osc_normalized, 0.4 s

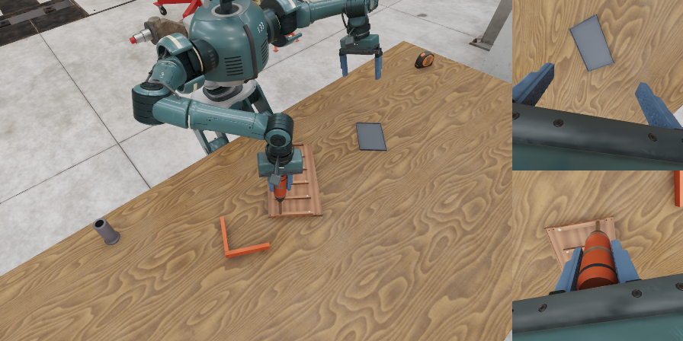R 525 -210 164, 0 0 -100, -57 -82 0, 36. L 395 261 244, 29 0 -96, -95 -15 -29, 110. Base. Camera 920 -545 851, -54 36 -76, 62 78 -7

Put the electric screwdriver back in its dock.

[0.000, -0.108, 0.024, 0.183, -0.006, -0.003, 1.00, 0.000, 0.000, 0.000, 0.000, 0.000, 0.000, -1.00, 0.000, 0.000, 0.000]
